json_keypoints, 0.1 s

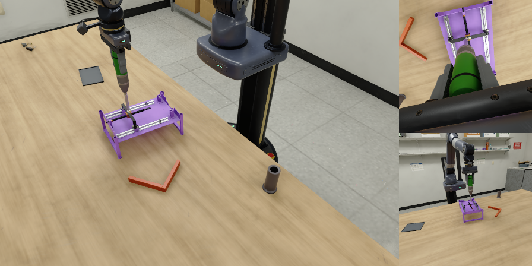R 582 73 308, 0 0 -100, -2 -100 0, 37. Base. Camera 927 939 842, -45 -59 -67, -80 60 1
{"arm": {"points": [582.3, 72.7, 427.8, 582.7, 101.4, 307.9, 581.6, 44.8, 307.7]}, "base": [0.0, 0.0, 0.000]}

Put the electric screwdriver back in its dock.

{"arm": {"points": [575.3, 87.1, 435.9, 575.2, 97.5, 315.9, 574.9, 77.4, 315.9]}}
